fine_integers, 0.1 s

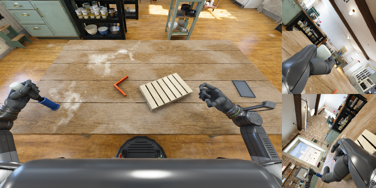R 322 -269 972, -6 97 22, 100 6 0, 30, tips 16 16 107, 16 78 107, 6 44 74, -10 40 66, -21 39 59. L 381 503 965, 49 -86 10, -85 -50 -14, 0, tips 35 -63 103, 20 -37 69, 5 -35 69, -9 -31 64, -22 -30 62. Base. Head 0 53. Camera 100 1 1325, 53 0 -85, 0 -100 0
32233,-26910,97183,-10067,-10735,-12537,2982,1588,1603,10686,1595,7774,10725,582,4395,7418,-1000,4000,6589,-2105,3910,5931,38092,50266,96455,14545,-9914,17449,0,3488,-6322,10284,1985,-3664,6881,541,-3518,6876,-902,-3133,6422,-2167,-2989,6211,0,0,0,12,9308

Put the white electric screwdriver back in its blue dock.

32209,-26918,97193,-10063,-10733,-12536,2942,1515,1605,10677,1561,7773,10716,580,4396,7428,-1002,3992,6589,-2054,3927,5919,38195,50228,96086,14602,-9968,17416,0,3402,-6526,10171,2075,-4565,5583,515,-4612,5964,-1025,-4348,5346,-2175,-4104,4635,9,-17,0,14,9308
